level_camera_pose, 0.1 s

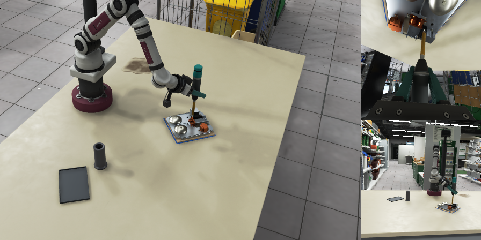R 139 919 1274, 63 59 51, -63 0 78, 33. Camera 1820, 4 64 77, 100 -7 0
R535730568563559551437500578033

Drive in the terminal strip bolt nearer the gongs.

R535730568563559551437500578000
